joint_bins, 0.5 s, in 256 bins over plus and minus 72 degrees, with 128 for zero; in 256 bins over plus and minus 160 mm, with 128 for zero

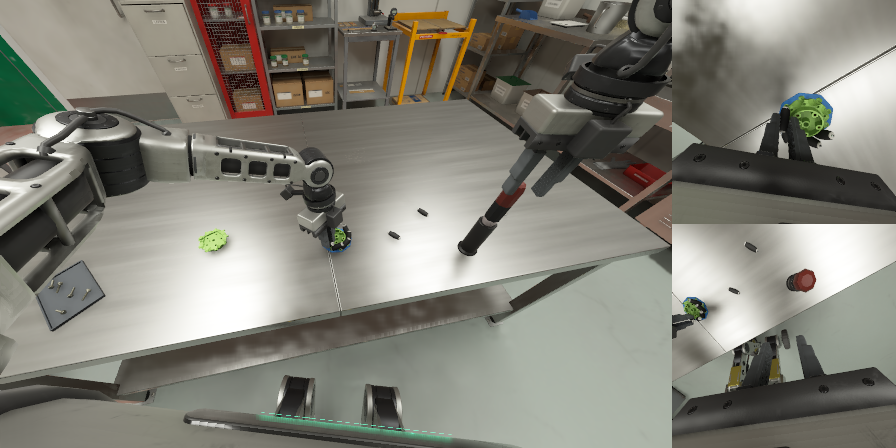R joints 107 59 -92 110 -78 99 -129, 405 -260 270, 0 0 -100, 0 -100 0, 34. L joints 83 22 -107 84 93 -66 -61, 447 56 32, -9 -11 -99, 85 -53 -1, 13. Torso joints 386. Base. Head 5 50. Camera 116 7 495, 64 6 -77, 9 -100 0

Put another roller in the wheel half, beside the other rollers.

128 128 128 128 128 128 128 80 128 128 128 128 129 127 128 64 128 128 128 128 128 128
